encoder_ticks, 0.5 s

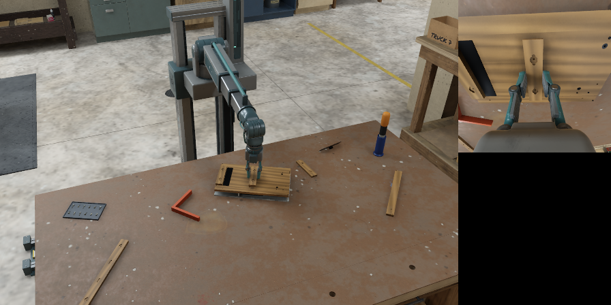R joints 3 83 110 106 0 -83 25, 718 -35 59, 0 0 -100, 48 88 0, 28. Torso joints 640. Base. Camera 2113 -634 1209, -78 27 -56, 34 94 -2
2083,2991,110,106,2049,1101,2338,28,640,0,0,2048

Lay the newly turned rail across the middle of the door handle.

2082,2985,110,106,2049,1107,2338,19,640,0,0,2048
